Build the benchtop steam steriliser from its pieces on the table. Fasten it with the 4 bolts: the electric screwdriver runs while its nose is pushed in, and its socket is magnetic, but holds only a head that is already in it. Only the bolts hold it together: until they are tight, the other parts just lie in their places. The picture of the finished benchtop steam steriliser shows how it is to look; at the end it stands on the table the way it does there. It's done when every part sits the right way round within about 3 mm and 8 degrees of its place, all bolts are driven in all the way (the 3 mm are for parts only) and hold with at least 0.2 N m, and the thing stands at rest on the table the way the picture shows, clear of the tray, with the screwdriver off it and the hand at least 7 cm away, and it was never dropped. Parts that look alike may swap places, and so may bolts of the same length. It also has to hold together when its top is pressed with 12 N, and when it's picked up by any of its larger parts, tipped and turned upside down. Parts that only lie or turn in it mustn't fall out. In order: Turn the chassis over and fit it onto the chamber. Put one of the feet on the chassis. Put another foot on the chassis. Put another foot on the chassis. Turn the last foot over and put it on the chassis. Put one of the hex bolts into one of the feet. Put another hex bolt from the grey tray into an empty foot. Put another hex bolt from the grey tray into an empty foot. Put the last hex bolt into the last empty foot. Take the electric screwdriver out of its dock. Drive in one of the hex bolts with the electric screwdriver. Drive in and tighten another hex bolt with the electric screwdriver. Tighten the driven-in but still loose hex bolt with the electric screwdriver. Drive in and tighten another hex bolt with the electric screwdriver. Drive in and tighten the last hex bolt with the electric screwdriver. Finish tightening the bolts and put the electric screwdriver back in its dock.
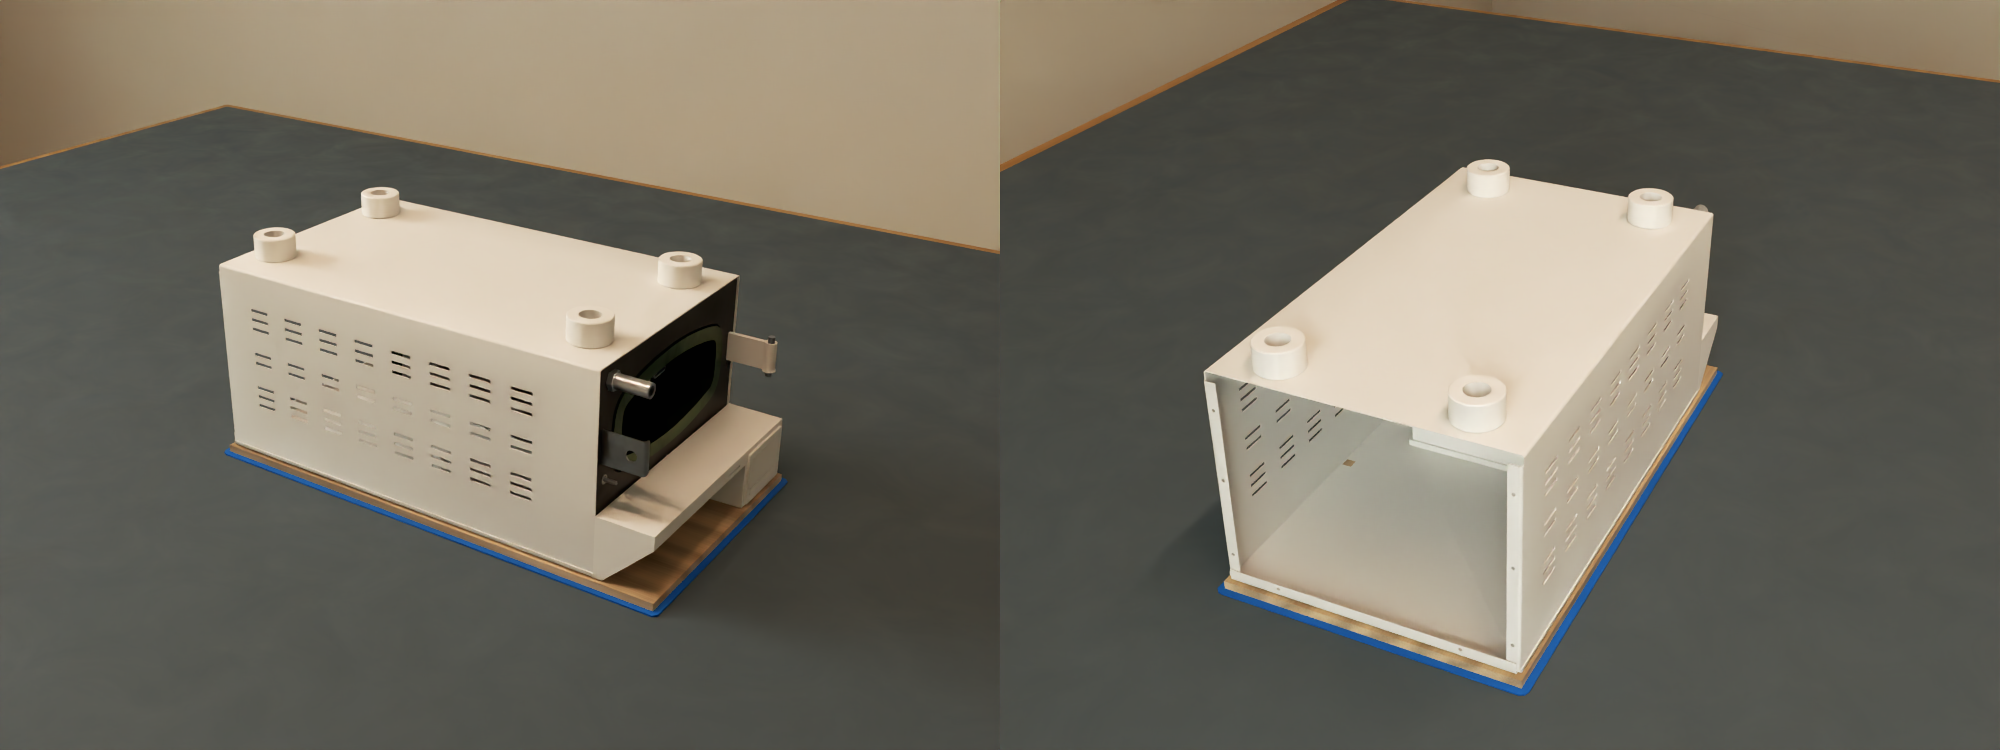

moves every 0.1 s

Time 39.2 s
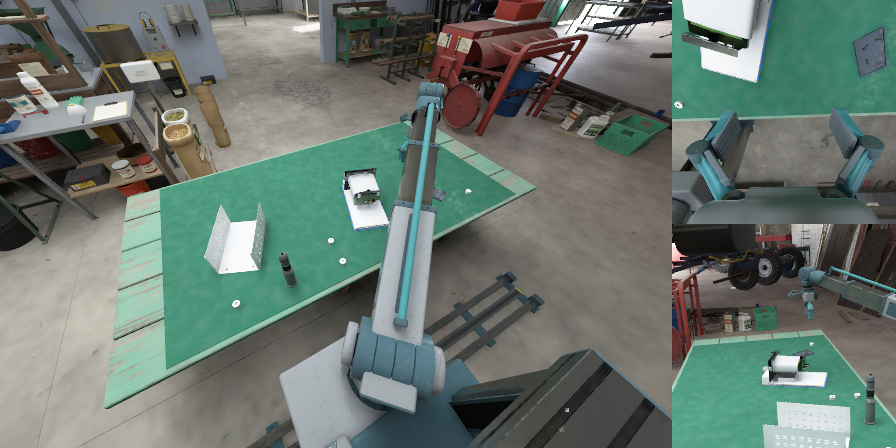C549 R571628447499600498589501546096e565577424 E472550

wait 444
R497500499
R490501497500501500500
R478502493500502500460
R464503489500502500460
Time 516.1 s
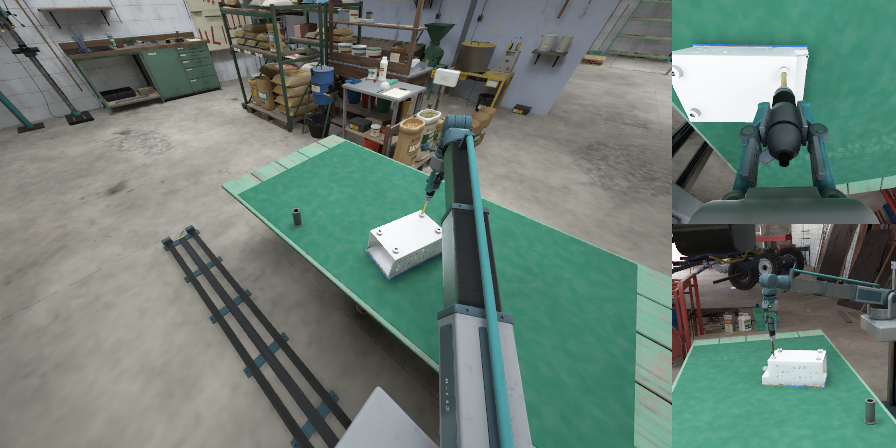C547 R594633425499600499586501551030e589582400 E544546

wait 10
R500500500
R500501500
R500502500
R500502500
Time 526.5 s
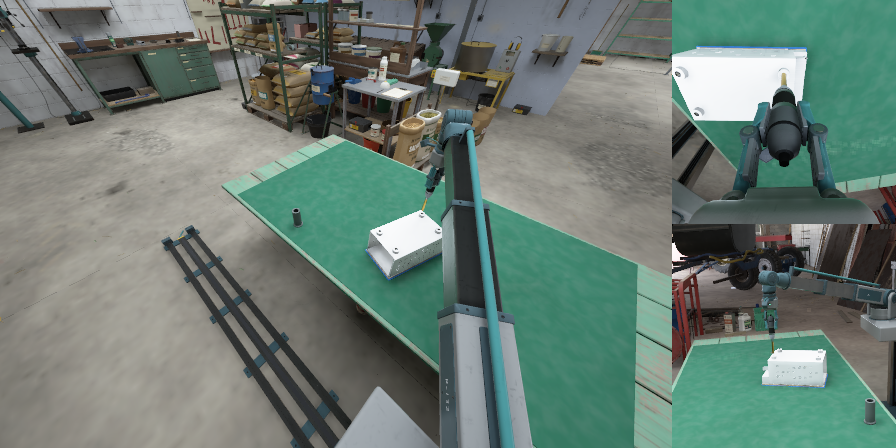C547 R593630426499600499586501551030e588578401 E544546

hold
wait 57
R500499499
R502496495
R505494487500501500500
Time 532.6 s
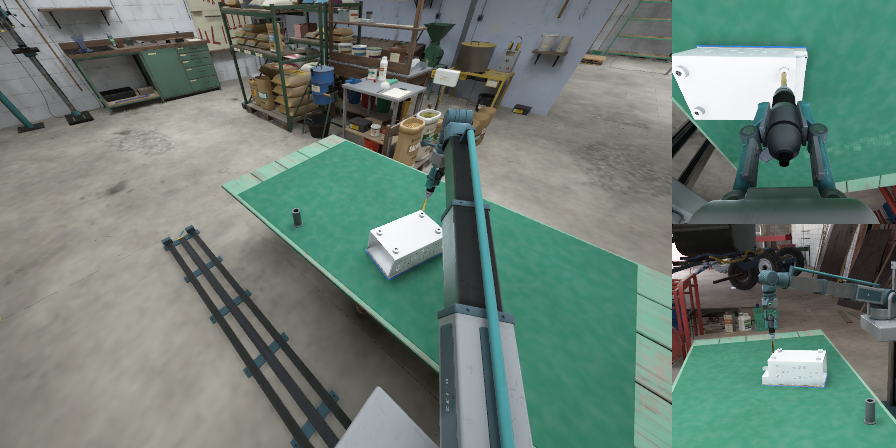C547 R593629425499600499586501551030e588578401 E544546

R512492473500503500500
R518493460500504500500
R521496452499504500500
R520500452499504500500
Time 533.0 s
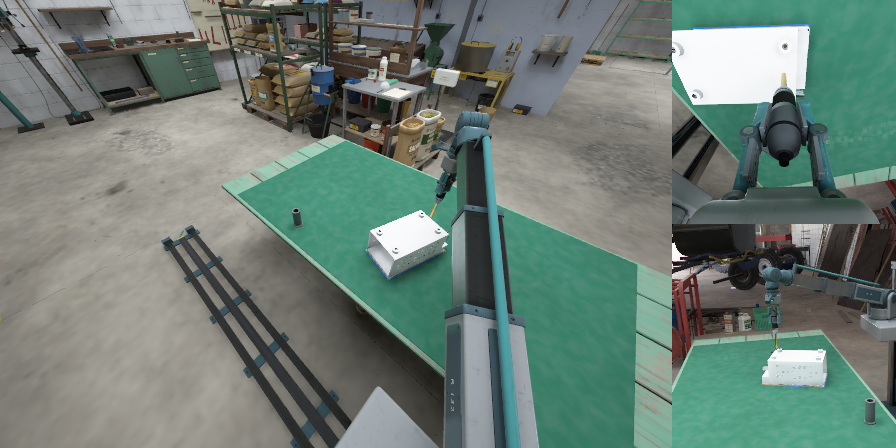C547 R598627414499600499588501548030e593577390 E544546

R516504462499503500500
R511506475499502500500
R506505488
R503502495500501500500
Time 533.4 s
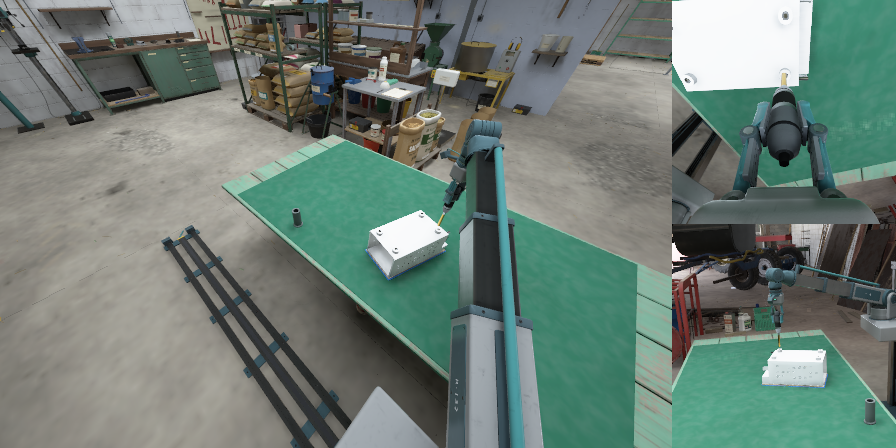C547 R603629403499600498589502545030e597579380 E544546

hold
hold
hold
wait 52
R500500500500501500500
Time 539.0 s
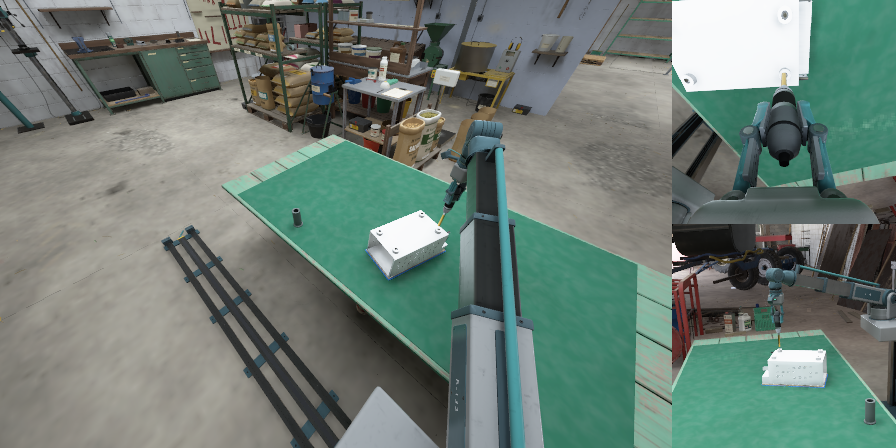C547 R603629403499600499590502544030e597579379 E544546

R500500500500503500500
R501501499500506500500
R502501498500510500500
R502502498500513500500
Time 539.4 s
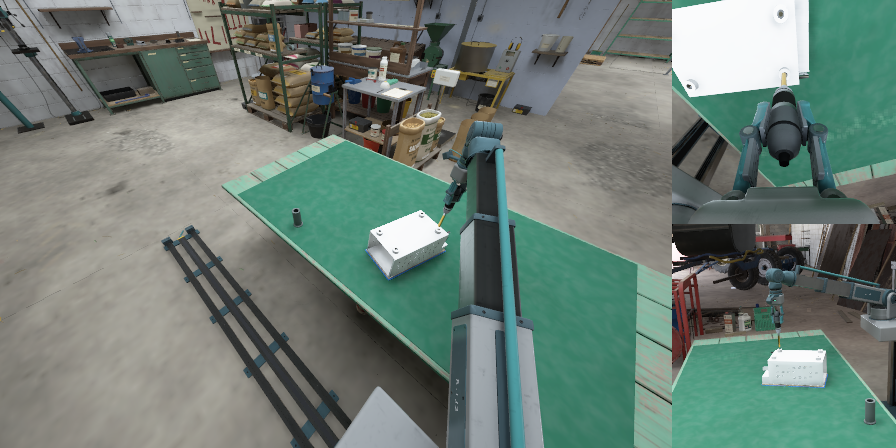C547 R604630403499600499593502537030e597579379 E544546

R502503498500515499500
R501504498500515499500
R500504498500515500500
R500503499500512500500
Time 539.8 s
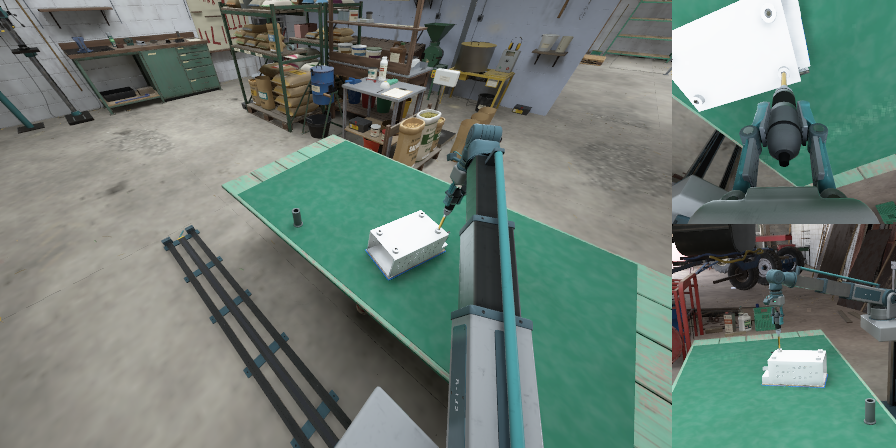C547 R604632402499600499598501519030e597581378 E544546

R501501500500509500500
R501500500
hold
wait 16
R499500498
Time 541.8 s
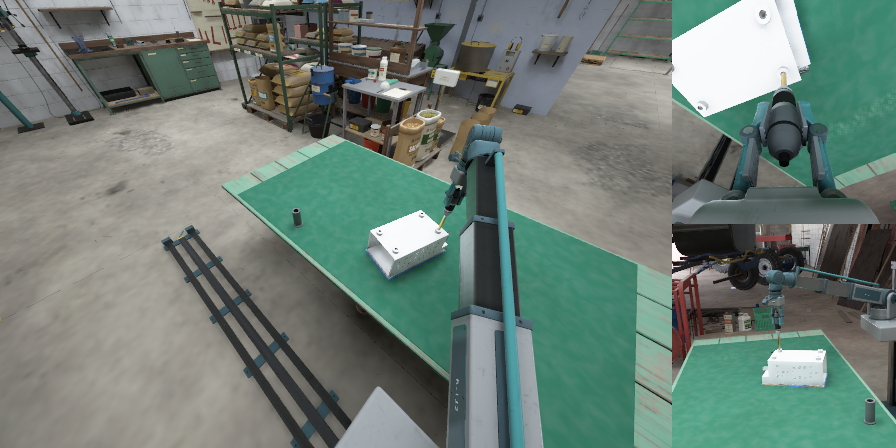C547 R605632402499600499599501513030e598581378 E544546

R499501497501500500500
hold
hold
hold
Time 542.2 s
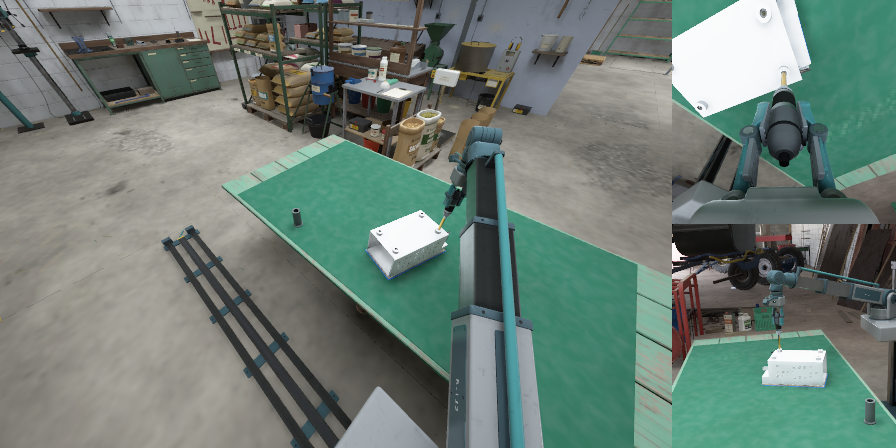C547 R604633401499600500599501513030e597582377 E544546

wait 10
R500500500
hold
R500501500
hold
hold
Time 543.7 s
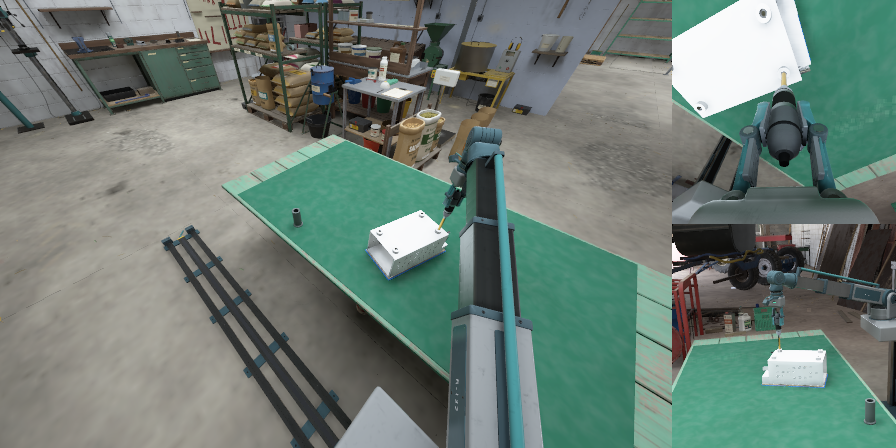C547 R604633401499600500599501513030e597582377 E544546

R500500500
hold
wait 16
R500499500
R500498500
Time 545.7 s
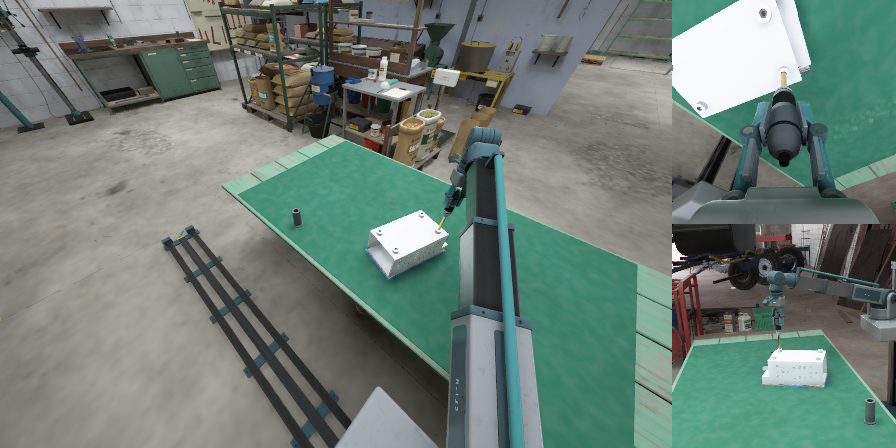C547 R604633401499600500599501513030e597582377 E544546

hold
hold
R500498500
hold
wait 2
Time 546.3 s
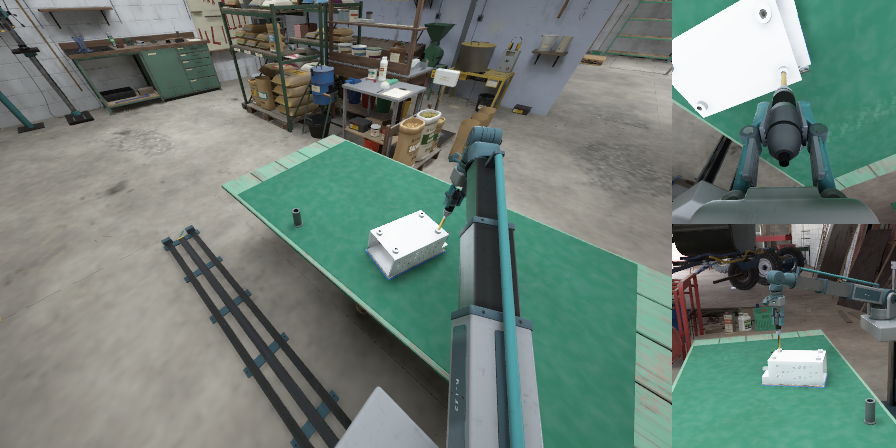C547 R604633401499600500599501513030e597582377 E544546

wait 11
R500499500500504500500
R500499500499509501500
R501499501499511501500
R501499501499509501500
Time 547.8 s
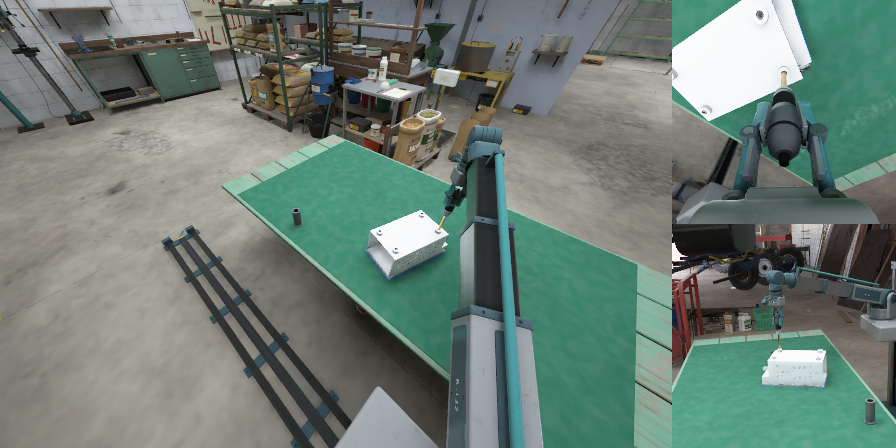C547 R605633402498600499600502505030e598582378 E544546

hold
hold
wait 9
R500500500
hold
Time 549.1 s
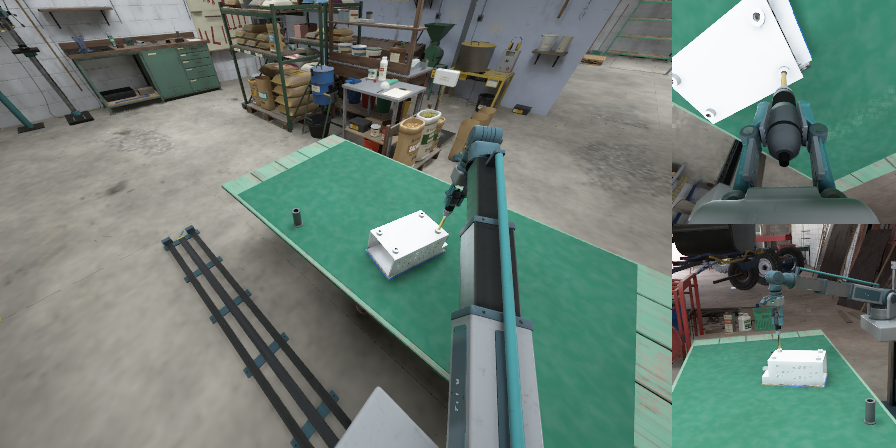C547 R605633402498600499600502501030e598582378 E544546

R500501500
R500501500
R500501500
hold
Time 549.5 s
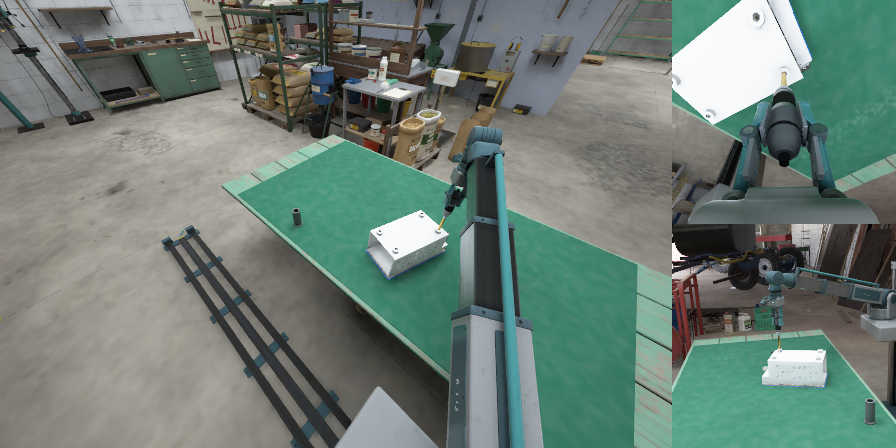C547 R605633402498600499600502501030e598582378 E544546

hold
hold
hold
hold
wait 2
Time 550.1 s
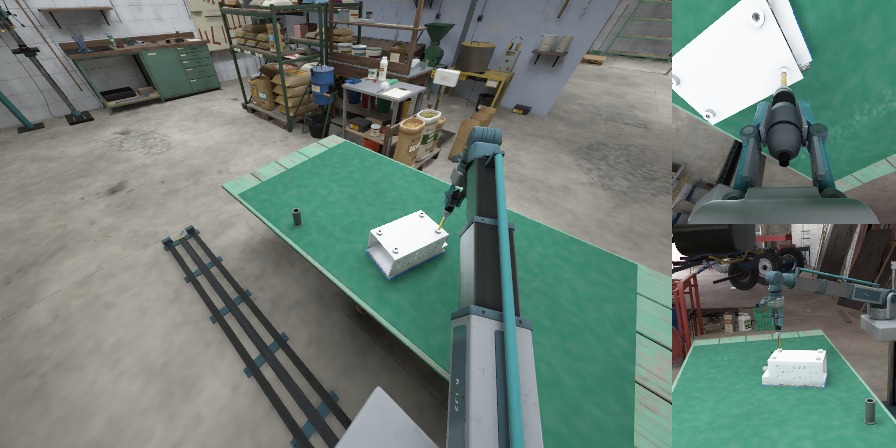C547 R605633402498600499600502501030e598582378 E544546

hold
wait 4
R500500500
hold
R500501500
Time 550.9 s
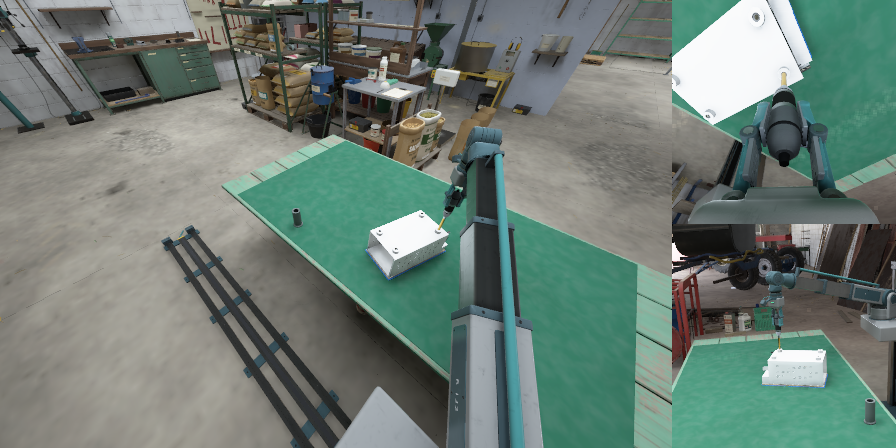C547 R605633402498600499600502501030e598582378 E544546

hold
hold
hold
hold
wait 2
